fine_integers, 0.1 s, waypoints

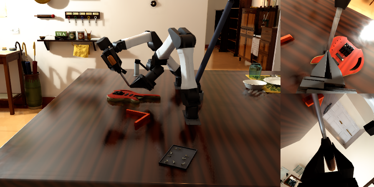R 443 102 957, -28 95 -13, -83 -17 54, 29. L 369 75 854, 71 26 -65, 34 -94 -1, 1. Camera 263 1599 1262, 4 -96 -28, -100 -4 1
44336,10226,95731,-12414,16606,16998,2933,36944,7500,85447,-26839,-4596,-12317,140

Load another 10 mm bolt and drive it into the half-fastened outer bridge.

44244,10243,95690,-12367,16625,17104,1947,37058,7590,85734,-26681,-4614,-12530,2440
